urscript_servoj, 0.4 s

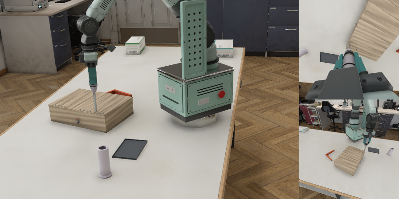R joints -59 31 17 109 -13 41 18, 144 403 234, 0 0 -100, 91 -42 0, 32. Camera -1368 1002 772, 81 -46 -37, -51 -86 -5
servoj([-1.0252, 0.5398, 0.2892, 1.9072, -0.2212, 0.7190, 0.3067])
rq_move(168)

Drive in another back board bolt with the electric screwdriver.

servoj([-1.0309, 0.5545, 0.2822, 1.9091, -0.2287, 0.7101, 0.3148])
rq_move(255)
